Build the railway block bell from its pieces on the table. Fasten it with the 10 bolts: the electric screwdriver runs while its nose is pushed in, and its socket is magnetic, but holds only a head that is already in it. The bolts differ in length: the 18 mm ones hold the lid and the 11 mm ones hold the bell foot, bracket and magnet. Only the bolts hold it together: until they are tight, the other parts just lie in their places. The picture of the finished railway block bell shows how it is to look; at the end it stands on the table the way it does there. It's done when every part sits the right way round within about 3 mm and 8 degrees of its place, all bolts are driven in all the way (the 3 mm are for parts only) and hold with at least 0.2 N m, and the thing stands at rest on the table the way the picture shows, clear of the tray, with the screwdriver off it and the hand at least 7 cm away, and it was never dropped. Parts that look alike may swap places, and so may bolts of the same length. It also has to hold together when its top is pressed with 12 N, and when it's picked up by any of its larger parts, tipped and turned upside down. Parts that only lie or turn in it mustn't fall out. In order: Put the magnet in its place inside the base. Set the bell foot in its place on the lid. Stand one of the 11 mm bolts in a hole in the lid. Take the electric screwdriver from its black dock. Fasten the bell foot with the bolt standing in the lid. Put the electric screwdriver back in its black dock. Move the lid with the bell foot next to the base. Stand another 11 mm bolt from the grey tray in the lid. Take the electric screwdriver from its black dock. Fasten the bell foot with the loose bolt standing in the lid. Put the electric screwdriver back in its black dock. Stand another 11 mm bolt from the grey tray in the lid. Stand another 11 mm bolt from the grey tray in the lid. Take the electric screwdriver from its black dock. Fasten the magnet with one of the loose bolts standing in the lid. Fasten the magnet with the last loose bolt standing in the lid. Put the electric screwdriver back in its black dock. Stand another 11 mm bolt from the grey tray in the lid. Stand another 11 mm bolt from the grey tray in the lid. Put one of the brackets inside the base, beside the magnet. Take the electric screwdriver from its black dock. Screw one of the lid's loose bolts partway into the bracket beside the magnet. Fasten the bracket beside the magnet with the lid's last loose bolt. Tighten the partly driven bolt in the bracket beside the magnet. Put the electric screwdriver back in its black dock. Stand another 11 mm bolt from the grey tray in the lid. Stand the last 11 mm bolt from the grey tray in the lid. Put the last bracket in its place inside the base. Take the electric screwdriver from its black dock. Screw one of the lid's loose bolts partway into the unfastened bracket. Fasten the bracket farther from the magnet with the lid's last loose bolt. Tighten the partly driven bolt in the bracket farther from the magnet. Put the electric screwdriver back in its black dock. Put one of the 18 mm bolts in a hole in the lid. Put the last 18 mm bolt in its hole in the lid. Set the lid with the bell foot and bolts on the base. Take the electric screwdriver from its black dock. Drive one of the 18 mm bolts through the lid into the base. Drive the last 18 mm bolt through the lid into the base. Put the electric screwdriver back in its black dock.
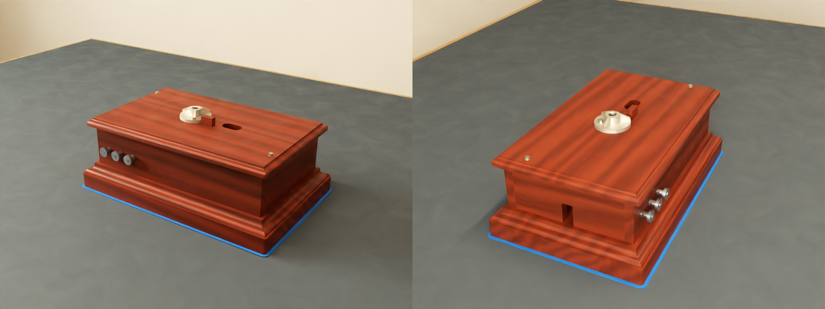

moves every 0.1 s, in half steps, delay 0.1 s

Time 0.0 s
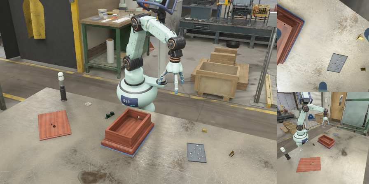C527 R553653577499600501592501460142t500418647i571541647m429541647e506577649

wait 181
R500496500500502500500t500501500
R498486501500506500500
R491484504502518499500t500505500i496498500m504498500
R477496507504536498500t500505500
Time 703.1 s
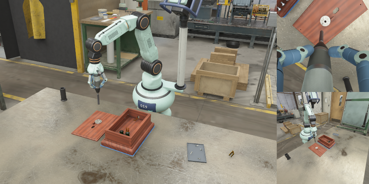C527 R436660591501600501401500515030t500475644i516509644m479513644e501574643

R426498566503520501500t499519491
R429498567503520501500t499519491
R429498567503520501500t499519491
R427498568501520502500t499520490
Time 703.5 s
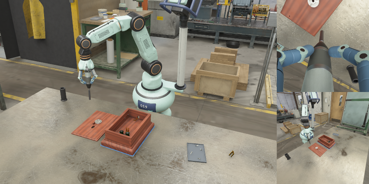C527 R420660606501600502405500530030t500475644i517510644m479513644e494576644

R427500568500520500500t499520491
R426502571502520499500t499519491
R427502568503520501500t499519491
R427500568503520501500t499519490
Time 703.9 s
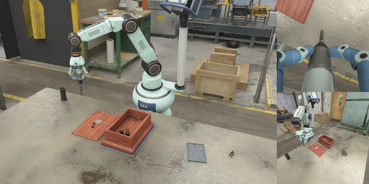C527 R404661622502600502411501545030t500475644i517510644m479513644e484580646

R425496569503520501500t499519491m520478484
R428498565503520501500t499519491
R430500565503520501500t499519491
R429500567501520502500t499519491
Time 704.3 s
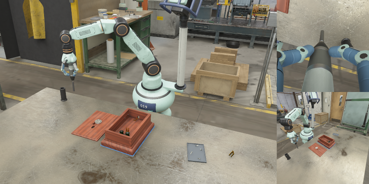C527 R387660637503600503419500558030t500475644i517510644m479513644e470587651

R427500568501520502500t499519491
R427500568503522501500t499519491i499498500
R433500563503520501500t499519491
R438500556503520501500t499519491
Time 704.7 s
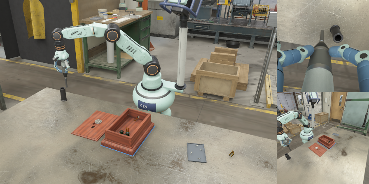C527 R372661652503600504429500570030t500475644i517510644m479512644e456599657

R449504546501518502500t499519491i498498499
R460510536501516502500t499519491
R476510523503512501500t499519491
R489510510503510501500t499519491
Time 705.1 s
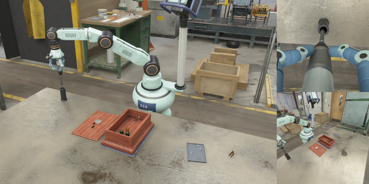C527 R363663660504600504438499578030t500475644i517510644m479512644e447611662

R495506503t499519491
Rt499519491
Rt499519491
Rt499519491
Rt499519491
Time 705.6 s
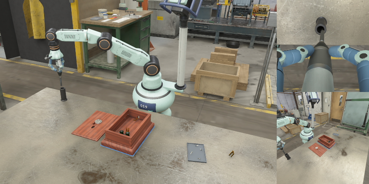C527 R362664660503600505440498580030t500475644i517510644m479512644e446612662

Rt499519491
Rt499519491
Rt499519491
Rt499519491
R503498501t500515494i484491490m519489490
R504508500497500499500
R507520501496500497500
R505538502
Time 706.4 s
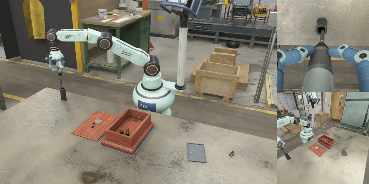C527 R363666660504600503440500580030t500475644i516509643m480514644e447611662

R503558501499500498500
R502568499t500515493
R500572500
R501562502
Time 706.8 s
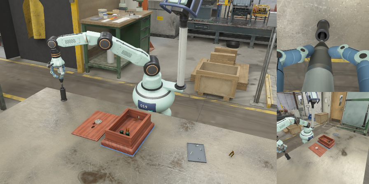C527 R363681660505600503440501580030t500475644i516509643m480514644e446611661

R503550501
R502536499
R500524500
R500512500
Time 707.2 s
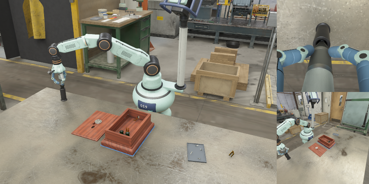C527 R363691660505600503440501580030t500475644i516509643m480514644e446613661

hold
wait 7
R501500502t500513494i487493492m516489491
Rt500505498i494497497m507495497
Rt500499500i501500500m499500500
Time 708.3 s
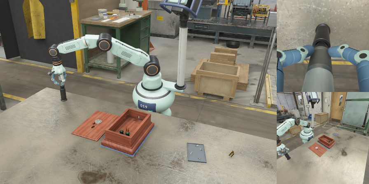C527 R363691660505600503440501580030t500475644i517509643m480514644e446613661

Rt500498500i502501500m498501500
Rm498501500
R500498500
Rt500498500i502502500m498501500
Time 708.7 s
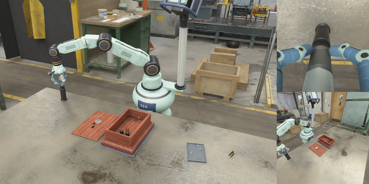C527 R363691661505600503440501580035t500472645i519510643m478515644e446613661

Rt500490501i511508502m491504501
Rt500490502i513508503m490504502
Ri511507503m491503502
Ri507504501
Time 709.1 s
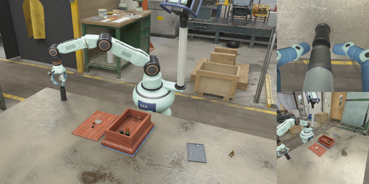C527 R363691660505600503440500580054t500463646i529516646m470519645e446613661

Rt500499500
Rt500499500
Ri501501500m499500500
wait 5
R500488500
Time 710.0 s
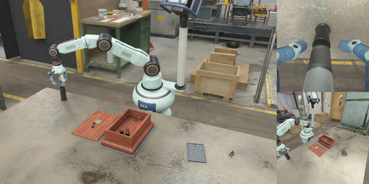C527 R363691660505600503440501580061t500461646i533519646m467519646e446613661

R500474500
R498454501
R498436501
R500422500
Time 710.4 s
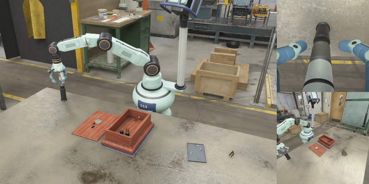C527 R363683661505600503440500580061t500461646i534519646m467519646e447611662

R499414498
R499418498
R502434499
R503446501
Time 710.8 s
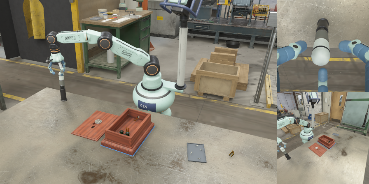C527 R363666660504600503440500580061t500461646i534519646m467519646e446611663

R503456501
R502476499
R500492500
hold
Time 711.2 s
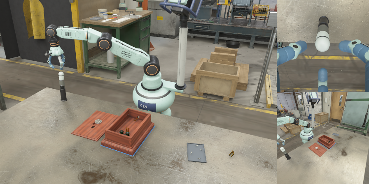C527 R363658660505600503440500580061t500461646i534519646m467519646e445613664

hold
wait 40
Rt500498501i502501501m498501501
Rt500489503i510506503m490506503
Rt500474503i522513503m478513503
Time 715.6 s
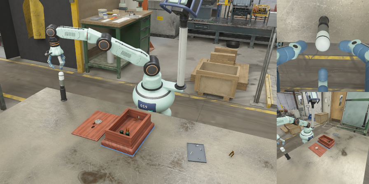C527 R363658660505600503440500580068t500458648i536521647m464521647e445613664

Rt500464500i528516501m472516501
Rt500471498i526515498m474515498
Ri518511497m481511497
Rt500491498
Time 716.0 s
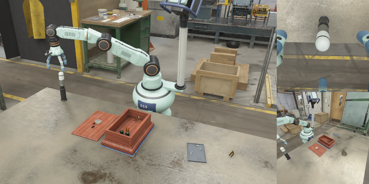C527 R363658660505600503440500580138t500422648i567538648m434539648e445613664

Rt500494498
hold
Rt500499500
Rt500501501
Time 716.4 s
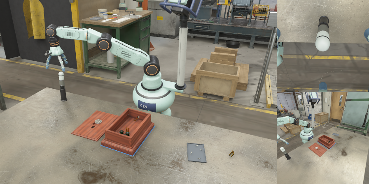C527 R363658660505600503440500580142t500417646i570541647m429541647e445613664

R504496498t500505501i497498501m504498501
R512486492t500509502i492495503m509495503
R529486481500498500500t500514503i483490505m517490505
R553496467t500521504i473484505m527484505
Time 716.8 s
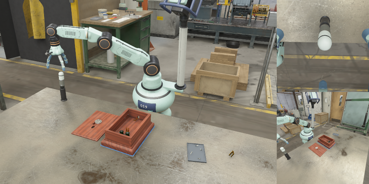C527 R366656658505600503440501580131t500426649i563537650m437537650e449608662

R571506455500498500500m523486503
R582512450498496501500t500517501i478487500m523487500
R588516447497496499500t500508498i491494498m509495498
R589516446t500511497i488493496m512493496
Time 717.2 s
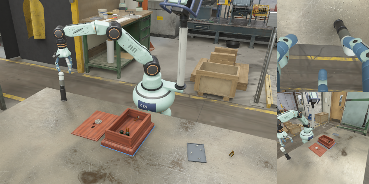C527 R384658648504600502438501578076t500447651i537521652m464521652e467589655

R587516445499496498500t500510496i490494493m510494493
R588518447t500487497i520512496m480512496
R588522449499498498500t500489498i520511498m480511498
R590522448499496498500
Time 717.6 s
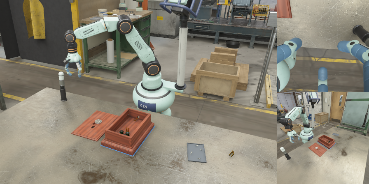C527 R403663636505600502436501577091t500443647i544526648m456526648e483579651

R591522445t500505499i501501498m499501498
R589522446499498498500m503498499
R587522450498496496500t500506500i496498500m504498500
R587524450t500505500i496498500m504498500
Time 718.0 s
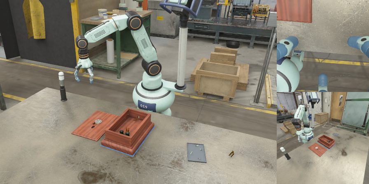C527 R423668624505600502434502575090t500447646i546527646m454526646e496573649

R586524448497496499500t500510499i495497500m505497500
R584520449t500504500
R586518448497496499500t500510494i489494493m511494493
R586520448i490494492m511494492
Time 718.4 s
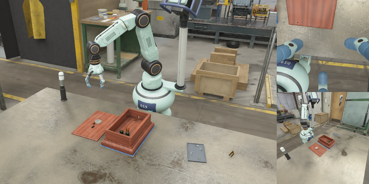C527 R442673612505600501432502573075t500455645i540523645m460523645e506570649

R588522449498496496500t500508494i493496494m507496494
R588522449t500505494i495497494m504497494
R588522449497496499500t500511492i491494493m509495493
R589524446497496499500i491495494
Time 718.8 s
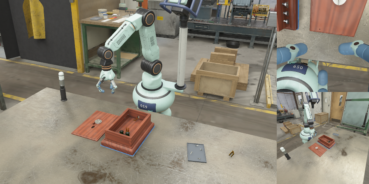C527 R462678601505600501430503571052t500466636i529517636m471517636e513569650

R589524446498496496500t500507496i491495496m509495496
R588522447498496496500t500503499i494497499
R588520447497496499500t500503500i491495500m509495500
R586520448497496499500t500503500i496498500m504498500
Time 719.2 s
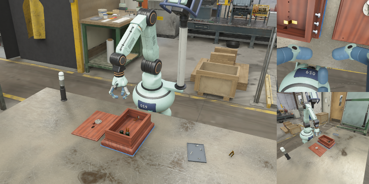C527 R481683589505600501427503569033t500474633i520512633m480512632e515569649

R583520447t500504500i490494500m510494500
R583522447496498497500t500510500i495497500m504497500
R585522446496496497500t500512500m504497500
R585522446498496496500t500503499i499499499m501499499
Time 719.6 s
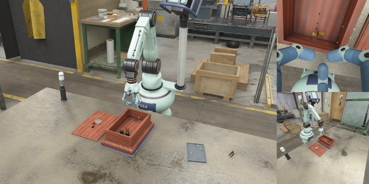C527 R503688576506600500425504567014t500485633i513507633m487507633e516571643

R585522446498496496500t500501497i493496496m507496496
R587520445497496499500t500505495i486492491m514492491
R587520445497496499500t500511493i482489486m518490487
R588522444t500510494i486492488m515492489
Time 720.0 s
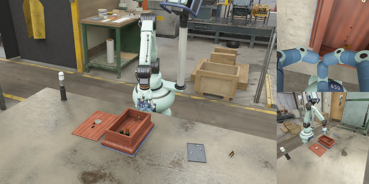C527 R519692566506600499424505564000t500489628i506501628m494501628e518574634

R588524444498498496500t500507497i488496492m512495492
R585524446498496496500t500505498i490497494m510497494
R585522446497496499500t500504498i492498495m508498495
R587522445497496499500t500499504i504505504m496505504
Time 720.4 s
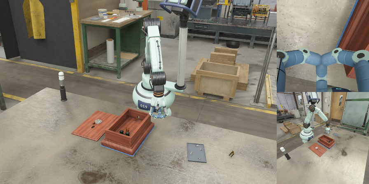C527 R539697554506600499422506562000t500490629i506501629m494501629e524580622

R586522448
R586524448497498499500t500499503
R588526447497496499500i502502501
R588526449
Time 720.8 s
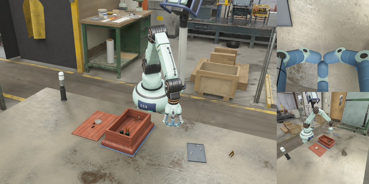C527 R558702542506600498421506561006t500488633i509505633m491505633e533589611

R588526447498496496500
R587526445
R581526448497498499500
R574526451497498499500
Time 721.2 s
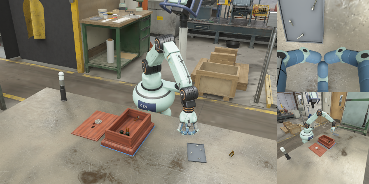C527 R579709529507600498419507559007t500488633i510506633m490506633e543601601

R563526457497498499500
R550524466497498499500
R536522478497498499500
R521520487
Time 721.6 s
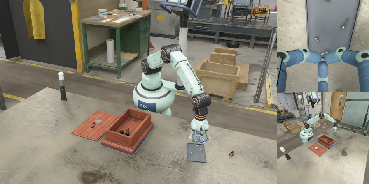C527 R588713523507600497418507557007t500488633i510506633m490506633e551612596

R508516494499498498500
R501508497
hold
hold
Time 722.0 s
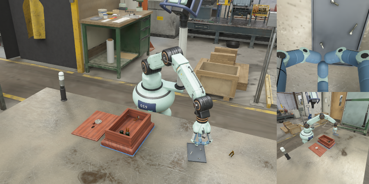C527 R589715522507600497418508557007t500488633i510506633m490506633e551614595

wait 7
R502504499500498500500
R504516494498492501500
R505526488498488501500
R506528486498486501500
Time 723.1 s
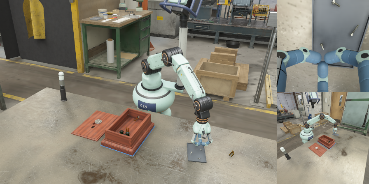C527 R590718521507600496416508553007t500488633i510506633m490506633e552617593

R504526487498488501500
R503520492
R502516499500498500500
hold
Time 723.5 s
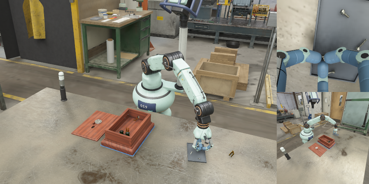C527 R591723519507600496412508548007t500488633i510506633m490506633e553621592

hold
hold
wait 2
R500502500
R500506500
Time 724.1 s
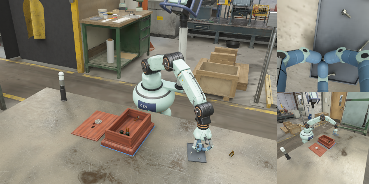C527 R591724519507600496412508547007t500488633i510506633m490506633e553621592

R500510500
R500514500
Rm498501502
hold
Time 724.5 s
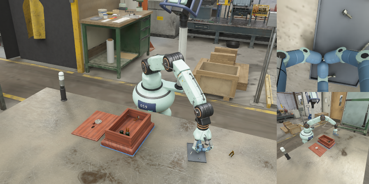C527 R591724519507600496412508547005t500489632i510506633m492504630e553621591

Rm497502504
Rm496502504
R500510500t500504501i496497500m501500504
Rm502499503
Rt500502501i499500500
Rt500499499i501501499m502499502
Rm502499502
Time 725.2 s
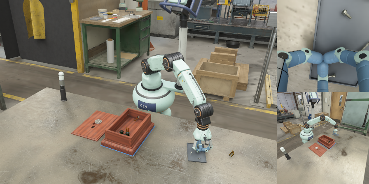C527 R591724519507600496412508547002t500490633i509505633m495503630e553621591

Rt500502499i497498499m499501502
Rt500505498i494496497m501499500
hold
hold
Rm502498499
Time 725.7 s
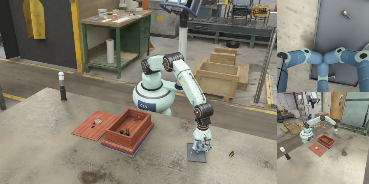C527 R591724519507600496412508547001t500491632i508505633m495503630e553622591

Rt500505497i494497496m503498499
Rt500506497i493496495m504497498
Ri492496495
Rt500507496i492495494m505497497
R499508503i491495494m506496497
R499498503t500508495i490494493m506496496
R498484501i489494492m507496496
R480470501497498499500t500508494i489493491m508496494
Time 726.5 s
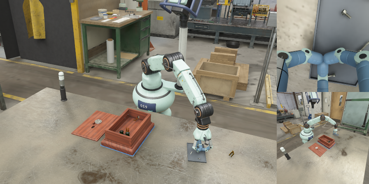C527 R591723519507600496412508547000t500492633i508505633m495503630e553621592

R455460500495494498500t500509494
R428460503495492498500t500509493i488492489m509495493
R409464501494494501500t500510493i487492489
R402468500494494501500t500510492i487492488m510494492
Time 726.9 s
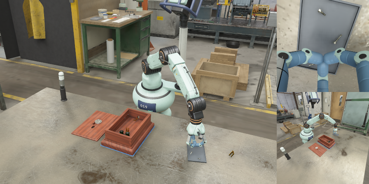C527 R576715519508599492410511543000t500492633i508505633m495503630e544609595

R402472500494492501500i486491488
R403474499492492502500t500511491i485491487m511494491
R403472498491492500500i485491486m512494490
R402472496491490500500t500512491
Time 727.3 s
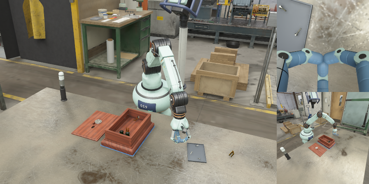C527 R555708519509599486408514536000t500492633i508505633m495503630e532600600

R400474497492490502500i485490485
R402476500492492502500
R403476502492492502500m512493490
R404474501492492502500
